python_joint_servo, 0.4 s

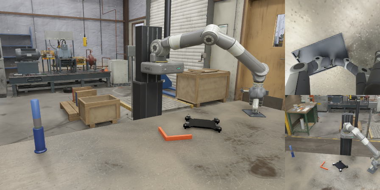R joints -14 74 39 70 -60 59 -75, 593 410 10, -4 7 -100, -47 88 8, 7, tips 0 -16 157, 30 125 157, 0 14 160, -30 122 159. Torso joints 799. Base. Camera 1328 -952 426, -83 52 -22, 53 85 0
arm.servo_j([-0.241, 1.283, 0.679, 1.228, -1.048, 1.025, -1.311])
arm.gripper.move(0.007)
arm.move_thumb(0.000, -0.016, 0.157)
arm.move_index(0.030, 0.125, 0.157)
arm.move_middle(0.000, 0.014, 0.160)
arm.move_ring(-0.030, 0.122, 0.159)
torso.move(0.799)
base.move(0.000, 0.000, 0.000)

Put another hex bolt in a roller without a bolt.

arm.servo_j([-0.235, 1.258, 0.701, 1.195, -1.057, 1.112, -1.530])
arm.gripper.move(0.008)
arm.move_thumb(0.000, -0.017, 0.158)
arm.move_index(0.030, 0.124, 0.157)
arm.move_ring(-0.030, 0.126, 0.156)
